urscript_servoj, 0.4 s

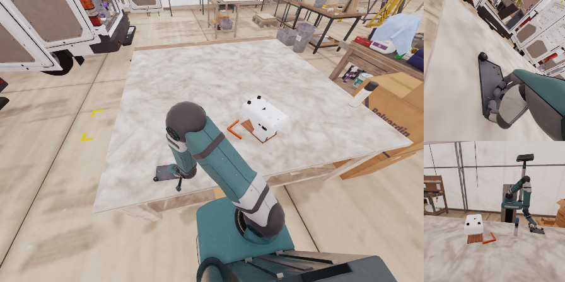R joints -42 45 131 -37 -8, 386 311 1, 10 -2 -99, 65 75 5, 5, tips 18 32 106, 18 61 108, 6 43 74. Torso joints 617. Base. Camera 13 161 800, 59 -10 -80, -17 -99 0
servoj([-0.7390, 0.7822, 2.2933, -0.6385, -0.1466])
rq_move(242)
set_thumb([0.018, 0.032, 0.106])
set_index([0.018, 0.061, 0.108])
set_middle([0.006, 0.043, 0.074])
set_torso([0.617])
set_base([0.000, 0.000, 0.0000])

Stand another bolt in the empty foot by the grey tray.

servoj([-0.7389, 0.7896, 2.2919, -0.6448, -0.1450])
rq_move(250)
set_thumb([0.018, 0.035, 0.105])
set_index([0.018, 0.058, 0.107])
set_middle([0.006, 0.043, 0.072])
set_base([0.000, 0.000, -0.0001])
